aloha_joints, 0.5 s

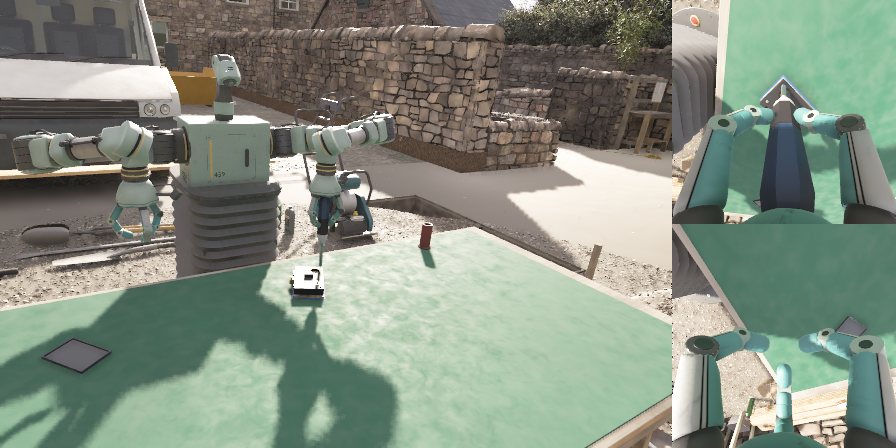R joints 98 63 -83 113 -126 127 -121, 428 -335 201, 0 0 -100, 61 -79 0, 36, tips 0 -26 133, 22 13 133, -22 13 133. L joints 109 40 -101 115 -109 102 91, 440 169 184, 1 0 -100, 66 76 1, 26, tips 0 21 144, 17 -10 144, -18 -11 144. Torso joints 282. Base. Camera 1522 -455 650, -80 49 -35, 50 86 7
[1.905, 0.695, -1.764, 2.012, -1.901, 1.778, 1.585, 0.18, 0.000, 0.021, 0.144, 0.017, -0.010, 0.144, -0.018, -0.011, 0.144, 1.716, 1.096, -1.445, 1.975, -2.201, 2.221, -2.117, 0.25, 0.000, -0.026, 0.133, 0.022, 0.013, 0.133, -0.022, 0.013, 0.133, 0.282, 0.000, 0.000, 0.000]

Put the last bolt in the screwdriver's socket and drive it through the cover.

[1.895, 0.694, -1.766, 2.014, -1.908, 1.771, 1.591, 0.08, -0.002, -0.001, 0.132, -0.013, 0.000, 0.123, 0.017, 0.009, 0.114, 1.715, 1.095, -1.445, 1.972, -2.200, 2.221, -2.118, 0.25, 0.000, -0.026, 0.133, 0.022, 0.013, 0.133, -0.022, 0.013, 0.133, 0.282, 0.000, 0.000, 0.000]
